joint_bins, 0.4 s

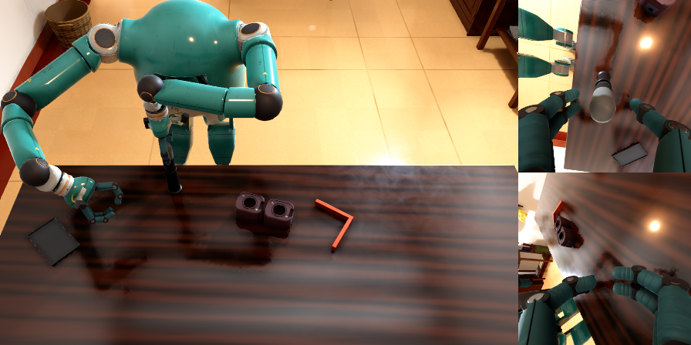R joints 75 63 -46 84 -63 72 -96, 551 -150 910, -4 70 -71, 57 -57 -59, 20, tips 0 -19 130, 12 18 131, -12 18 131. L joints 113 35 -69 111 -82 94 110, 367 -27 958, 0 2 -100, 98 18 0, 72, tips 0 45 145, 12 -43 146, -12 -43 147. Torso joints 426. Base. Camera 1255 255 1935, -64 0 -77, -1 100 1

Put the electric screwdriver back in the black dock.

128 128 128 128 128 128 128 41 128 128 128 128 128 128 128 128 128 144 130 142 118 148 142 125 145 128 128 128 128 128 128 128 128 128 128 128 128 128
